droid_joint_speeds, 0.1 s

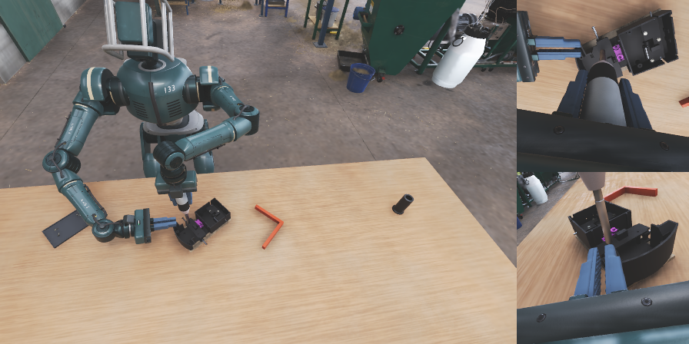R joints 68 21 -85 58 -22 59 -99, 534 45 65, -15 97 -20, 99 16 0, 7. L joints 100 22 -88 75 -83 98 -127, 531 99 188, 0 0 -100, 1 100 0, 37. Torso joints 283. Base. Camera 1007 230 863, -64 15 -75, 16 99 6

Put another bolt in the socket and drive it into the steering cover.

[0.00, 0.00, 0.00, 0.00, 0.00, 0.00, 0.00, 0.92, -0.02, 0.01, -0.01, 0.02, -0.02, -0.03, 0.00, 1.00, 0.000, 0.000, 0.000, 0.00]
